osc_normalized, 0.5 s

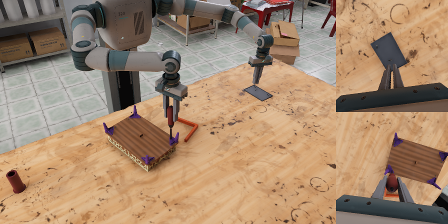R 715 -134 956, 0 1 -100, -94 -34 0, 35. L 581 583 816, 0 -1 -100, -35 -94 1, 8. Base. Camera 1458 -644 1684, -66 44 -62, 55 83 0

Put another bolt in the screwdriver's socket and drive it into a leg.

[-0.078, -0.025, 0.036, 0.065, -0.152, 0.000, 1.00, 0.000, 0.000, 0.000, 0.000, 0.000, 0.000, 0.86, 0.000, 0.000, 0.000]
